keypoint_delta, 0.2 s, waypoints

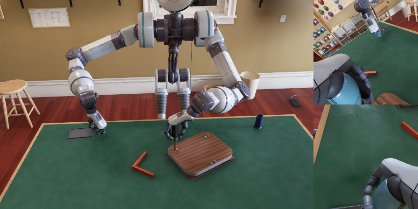R -410 994 1281, -46 86 23, 77 52 -38, 0, tips 25 48 132, 28 69 135, 9 56 79. L 78 882 1085, -4 100 -1, 100 4 4, 23, tips 21 -38 153, 34 -81 154, 9 -81 154. Base. Camera 1795, -1 53 85, 100 3 0

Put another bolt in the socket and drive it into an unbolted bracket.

R502498493510505504507504498t501503499i501496498m500500500 L500499501485498498515500500t503473491i498513496m499512496 B500500500
